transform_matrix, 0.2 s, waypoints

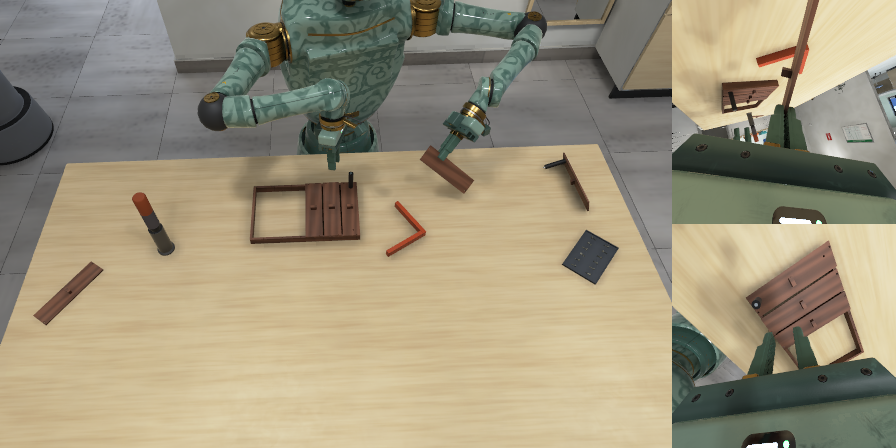R 455 -145 153, 17 -4 -99, 82 -54 16, 26. L 533 142 167, 38 -74 -56, 88 10 47, 3. Base. Camera 1363 -399 1190, -55 16 -82, 29 96 -1
right matrix: 0.540 0.825 0.167 0.455 0.840 -0.542 -0.039 -0.145 0.059 0.161 -0.985 0.153; gripper: 0.026
left matrix: 0.289 0.880 0.378 0.533 0.670 0.096 -0.736 0.142 -0.684 0.466 -0.562 0.167; gripper: 0.003
base: 0.000 0.000 0.000

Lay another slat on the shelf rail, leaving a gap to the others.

right matrix: 0.447 0.870 0.207 0.459 0.893 -0.449 -0.042 -0.098 0.056 0.203 -0.978 0.163
left matrix: 0.068 0.964 0.258 0.533 0.523 0.186 -0.832 0.108 -0.850 0.191 -0.491 0.173; gripper: 0.000
